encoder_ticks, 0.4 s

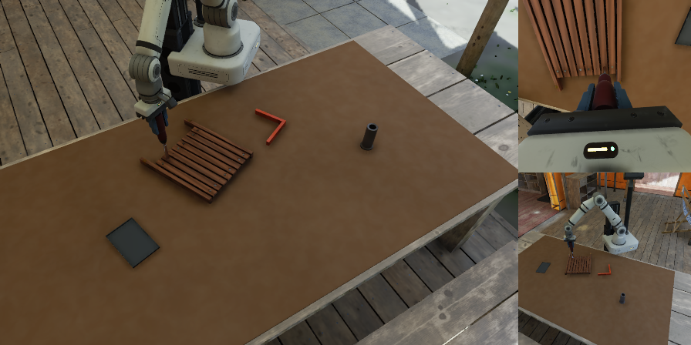R joints 93 29 104 0 47 -75, 32 -525 947, 0 0 -100, -30 -95 0, 34. Torso joints 495. Base. Camera 571 -1311 1849, -16 60 -78, 96 27 1
3108,2383,3226,2048,2581,1189,34,495,0,0,2048

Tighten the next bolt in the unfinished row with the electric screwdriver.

3108,2390,3228,2048,2572,1189,0,495,0,0,2048
